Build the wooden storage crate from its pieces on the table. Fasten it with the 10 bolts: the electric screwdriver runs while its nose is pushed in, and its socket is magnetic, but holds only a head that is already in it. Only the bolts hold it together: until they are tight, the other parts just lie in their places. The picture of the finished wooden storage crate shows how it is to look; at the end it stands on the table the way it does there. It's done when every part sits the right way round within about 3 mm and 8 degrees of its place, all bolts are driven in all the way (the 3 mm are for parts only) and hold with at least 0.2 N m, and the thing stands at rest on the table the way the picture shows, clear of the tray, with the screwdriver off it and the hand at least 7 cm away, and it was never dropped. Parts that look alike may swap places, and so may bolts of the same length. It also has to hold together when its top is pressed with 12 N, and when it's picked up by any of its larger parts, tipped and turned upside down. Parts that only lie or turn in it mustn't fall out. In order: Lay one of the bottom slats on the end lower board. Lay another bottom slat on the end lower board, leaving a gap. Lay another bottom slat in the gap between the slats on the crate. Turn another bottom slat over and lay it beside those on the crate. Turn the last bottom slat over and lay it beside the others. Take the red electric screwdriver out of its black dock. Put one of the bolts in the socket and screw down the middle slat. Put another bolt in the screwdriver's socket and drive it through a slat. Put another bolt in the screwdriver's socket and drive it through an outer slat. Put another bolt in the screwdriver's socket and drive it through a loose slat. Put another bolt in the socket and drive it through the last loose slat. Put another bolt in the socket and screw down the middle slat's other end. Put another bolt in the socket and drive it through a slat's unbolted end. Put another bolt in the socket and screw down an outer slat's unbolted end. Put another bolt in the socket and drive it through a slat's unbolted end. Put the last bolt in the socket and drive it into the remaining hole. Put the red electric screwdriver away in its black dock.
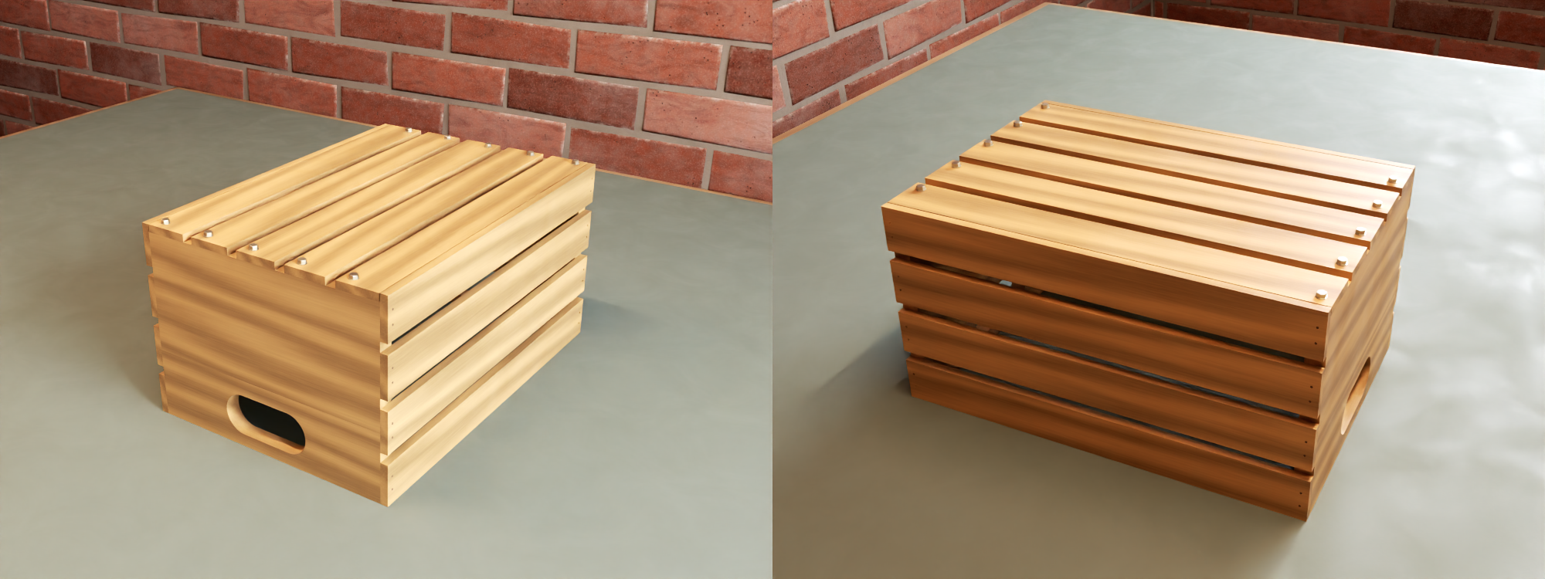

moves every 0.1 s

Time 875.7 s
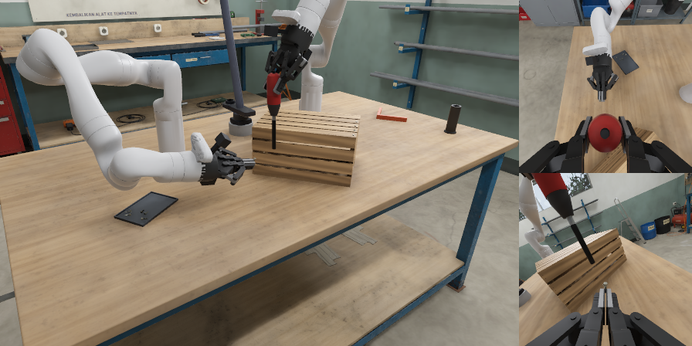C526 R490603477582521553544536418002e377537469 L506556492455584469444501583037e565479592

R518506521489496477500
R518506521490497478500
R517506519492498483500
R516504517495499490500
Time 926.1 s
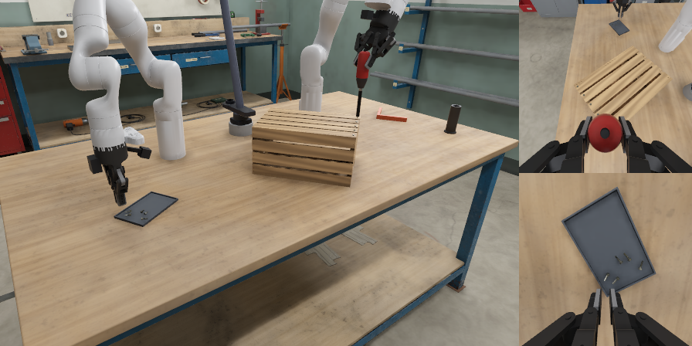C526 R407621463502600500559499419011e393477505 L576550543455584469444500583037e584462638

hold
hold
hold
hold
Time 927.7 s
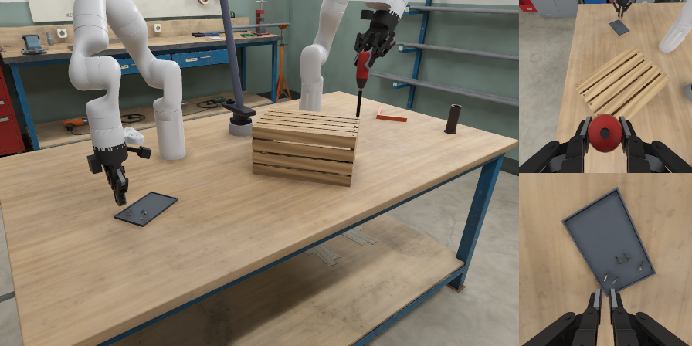C526 R407621463502600500559499419011e393477505 L576550543455584469444500583037e584462638

hold
hold
hold
hold
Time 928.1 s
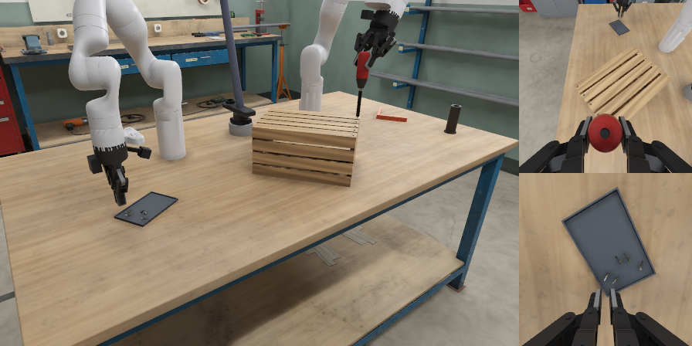C526 R407621463502600500559499419011e393477505 L576550543455584469444500583037e584462638

hold
hold
L501506501
hold
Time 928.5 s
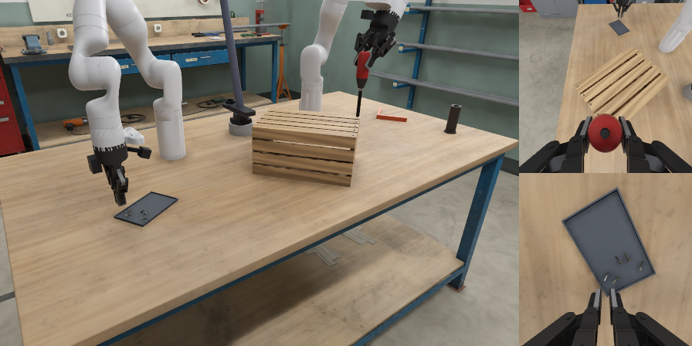C526 R407621463502600500559499419011e393477505 L576550543454583469444500583037e584462638

hold
hold
hold
hold
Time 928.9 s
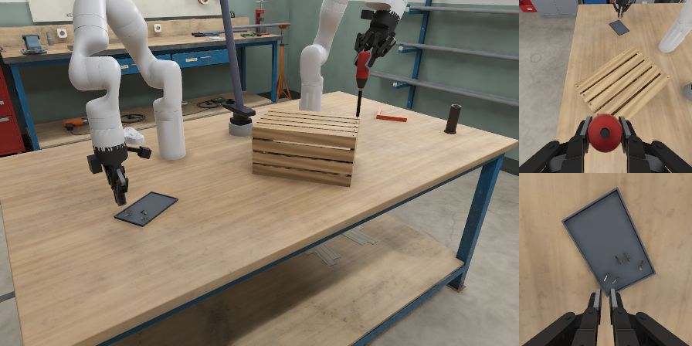C526 R407621463502600500559499419011e393477505 L576550543454583469444500583037e584462638

hold
hold
hold
hold
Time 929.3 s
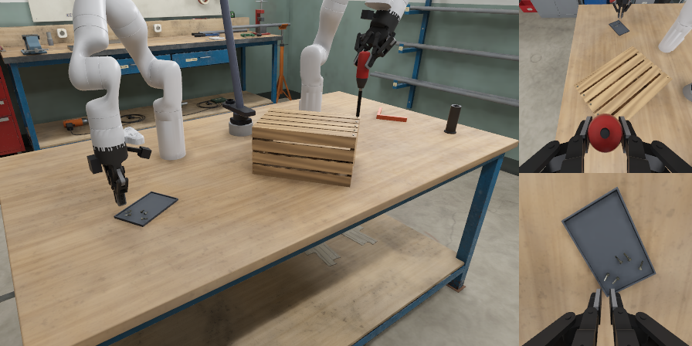C526 R407621463502600500559499419011e393477505 L576550543454583469444500583037e584462638

hold
hold
hold
hold
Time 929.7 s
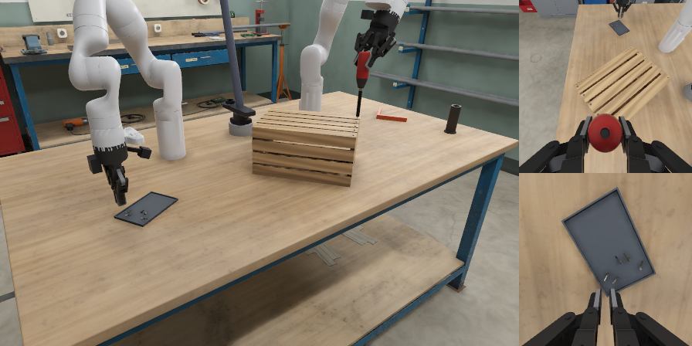C526 R407621463502600500559499419011e393477505 L576550543454583469444500583037e584462638

hold
hold
hold
hold
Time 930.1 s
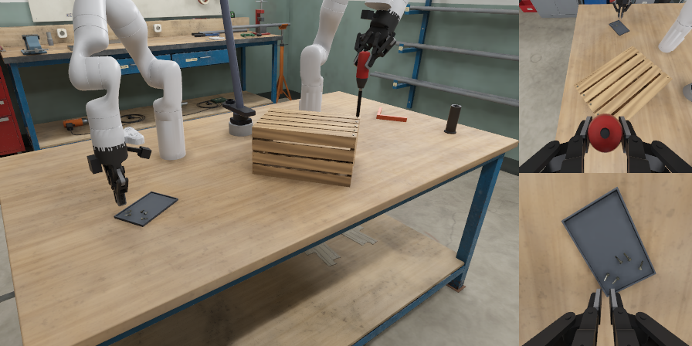C526 R407621463502600500559499419011e393477505 L576550543454583469444500583037e584462638

hold
hold
hold
hold
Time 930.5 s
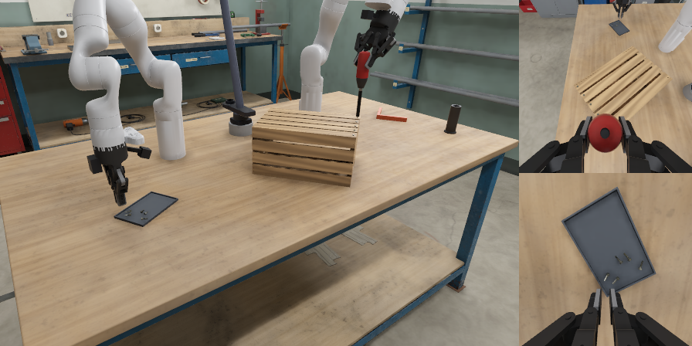C526 R407621463502600500559499419011e393477505 L576550543454583469444500583037e584462638

hold
hold
hold
hold
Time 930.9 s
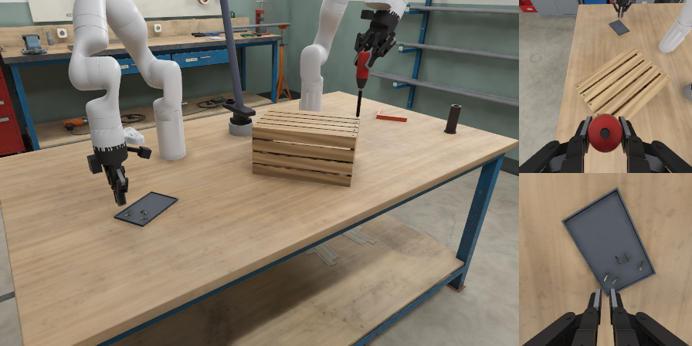C526 R407621463502600500559499419011e393477505 L576550543454583469444500583037e584462638

hold
hold
hold
hold
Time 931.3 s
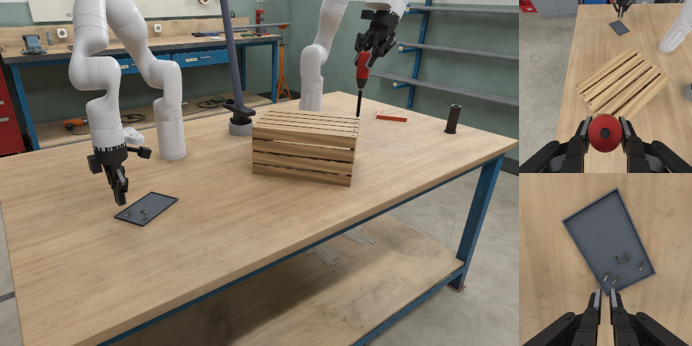C526 R407621463502600500559499419011e393477505 L576550543454583469444500583037e584462638

hold
hold
R501502501
R503503502
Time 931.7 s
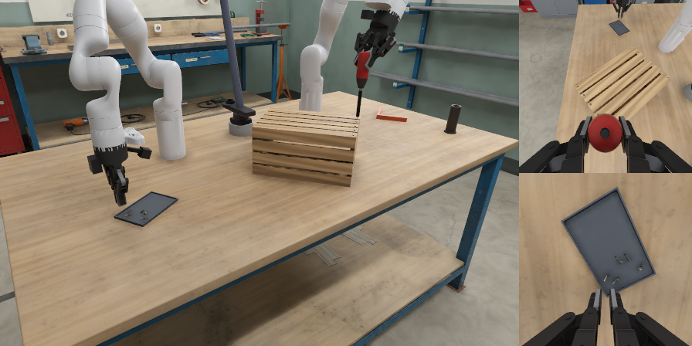C526 R408621463502600500559499419011e393477505 L576550543454583469444500583037e584462638

R504504503
R504504502
R504504502
R504504502
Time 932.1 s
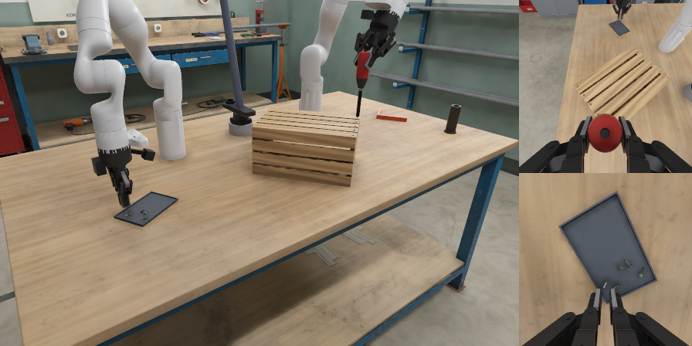C526 R409623464502600500559499419011e394478504 L576550543454583469444500583037e584462638

R504504502
R504504502
R504503502
R504503502
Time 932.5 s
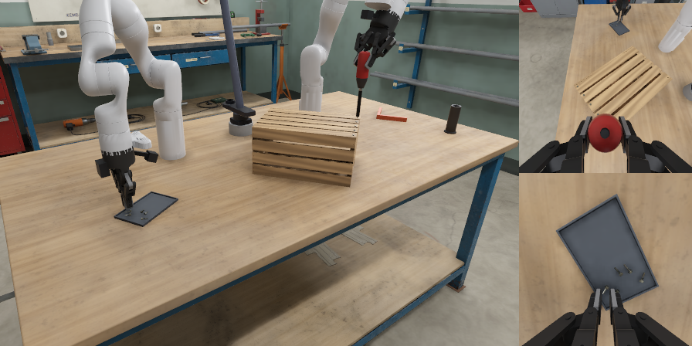C526 R411625465502600500559499419011e395478503 L576550543454583469444500583037e584462638

R504504502
R504504502
R504504502
R504503502
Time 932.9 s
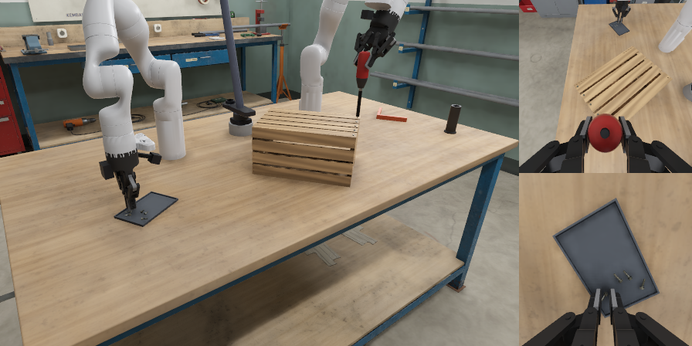C526 R413626465502600500559499419011e397479501 L576550543454583469444500583037e584462638

R502504501
R501504500
R500505500
R500505500
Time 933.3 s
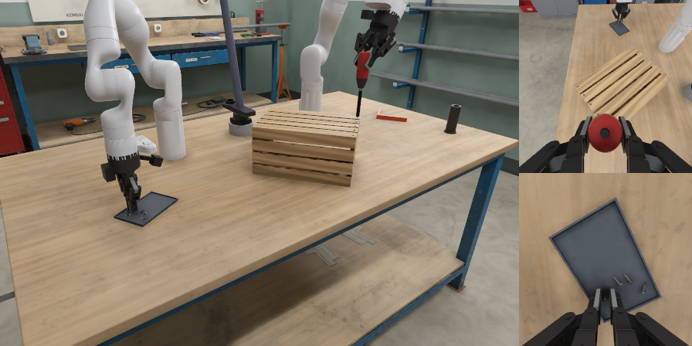C526 R413628465502600500559499419011e397480500 L576550543454583469444500583037e584462638

R500506501
R501505500
R500500500
hold
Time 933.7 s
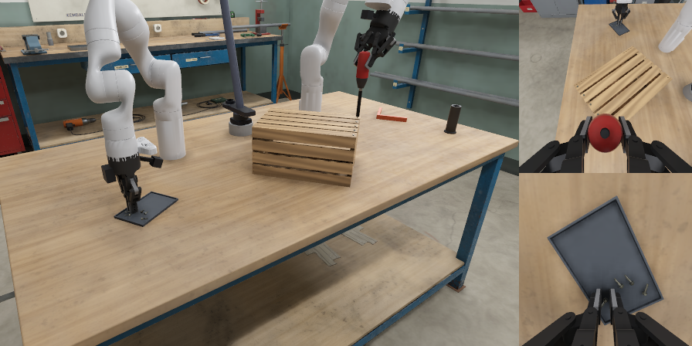C526 R413629466501600500559499419011e397480499 L576550543454583469444500583037e584462638

hold
hold
hold
hold
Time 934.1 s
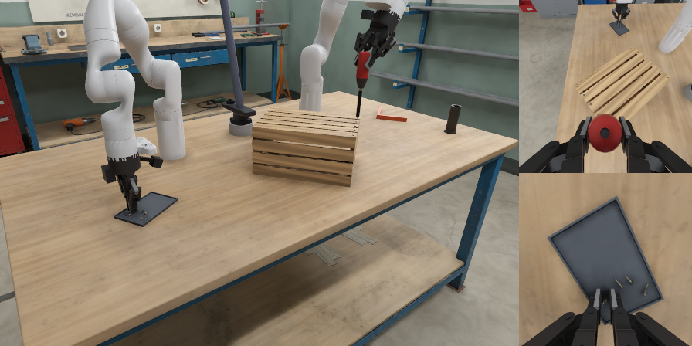C526 R413629466502600500559499419011e397480499 L576550543454583469444500583037e584462638

hold
hold
L501507500
R500500500500500500495
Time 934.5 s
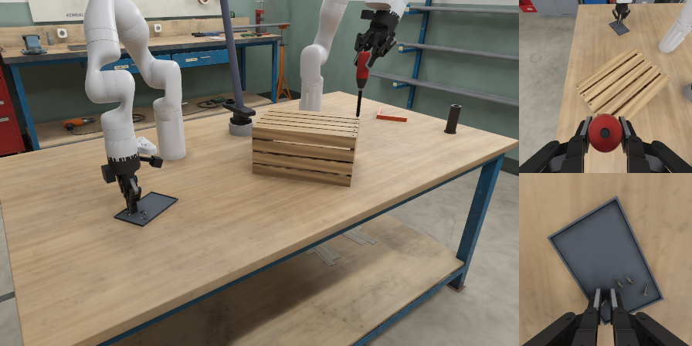C526 R413629465502600500559499419011e397480499 L576550543454583469444500583037e584462638

R500500500500500501495
R500500500500500501495
R501500500500500500500
hold
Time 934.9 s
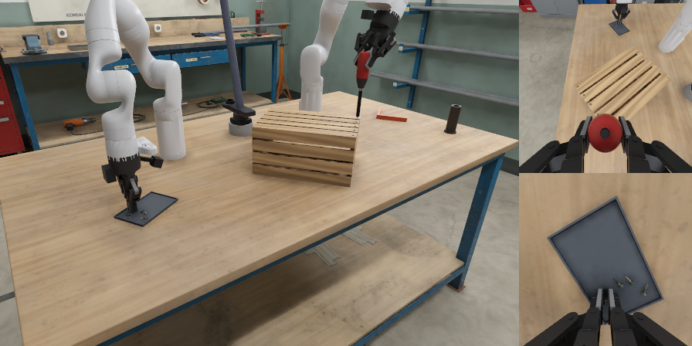C526 R413629465501600500559500419006e398480499 L576550543454583469444500583037e584462638

hold
hold
hold
hold
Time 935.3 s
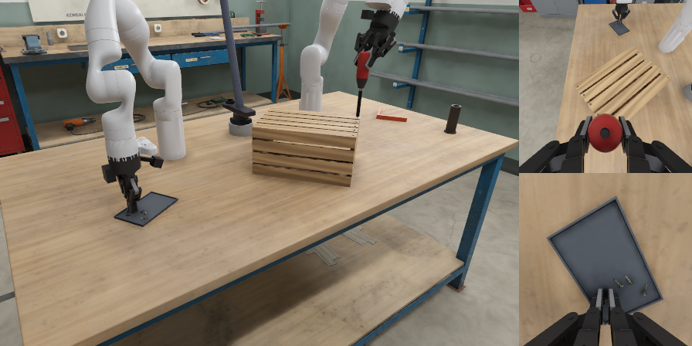C526 R413629465501600500559500419006e398480499 L576550543454583469444500583037e584462638

hold
hold
hold
hold
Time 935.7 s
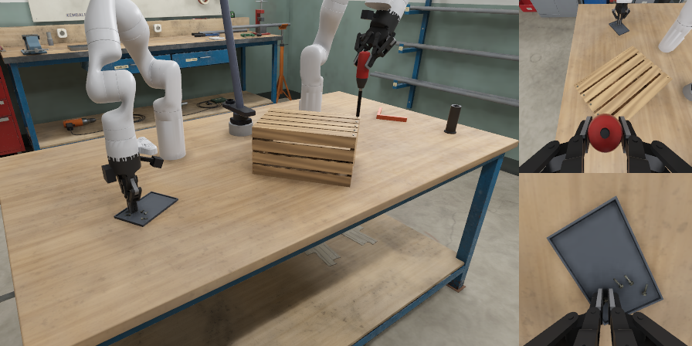C526 R413629465501600500559500419006e398480499 L576550543454584469444500583037e584462638

hold
hold
hold
hold
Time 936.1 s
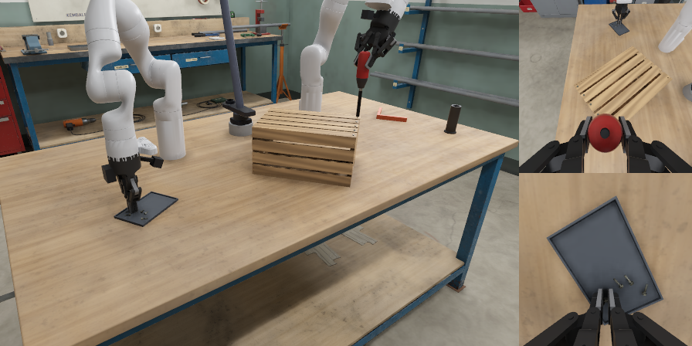C526 R413629465501600500559500419006e398480499 L576550543454583469444500583037e584462638

hold
hold
hold
hold
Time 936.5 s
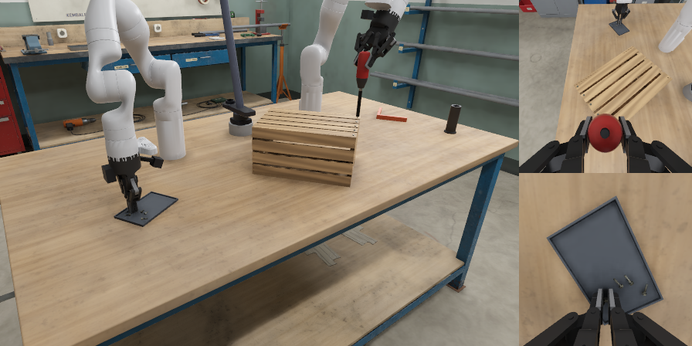C526 R413629465501600500559500419006e398480499 L576550543454583469444500583037e584462638

hold
hold
hold
hold
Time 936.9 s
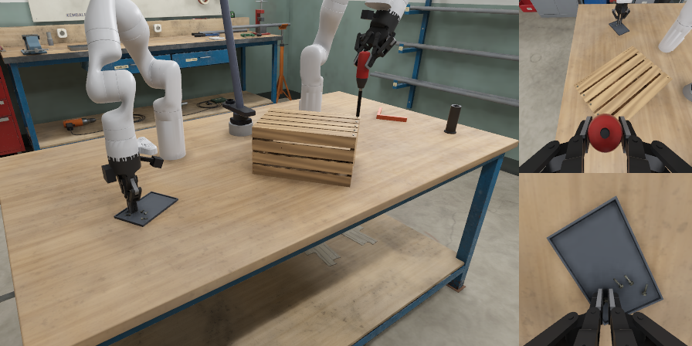C526 R413629465501600500559500419006e398480499 L576550543454583469444500583037e584462638

hold
hold
L500506501
hold
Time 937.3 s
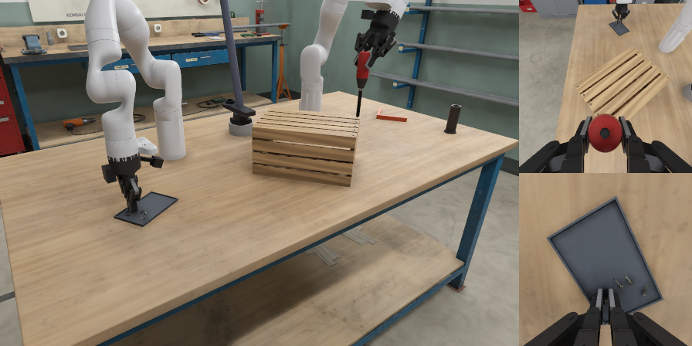C526 R413629465501600500559500419006e398480499 L576550543454583469444500583037e584462638

hold
hold
hold
hold
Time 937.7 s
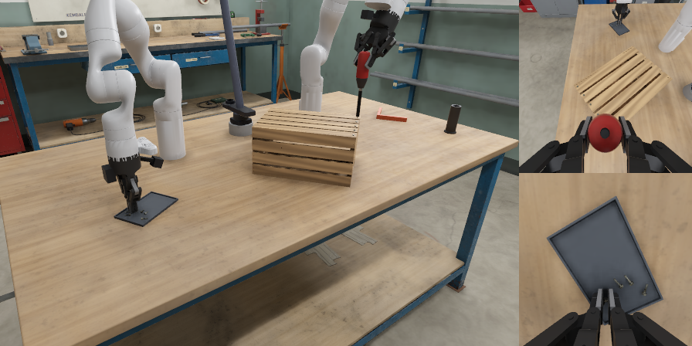C526 R413629465501600500559500419006e398480499 L576550543454583469444500583037e584462638

hold
hold
hold
hold
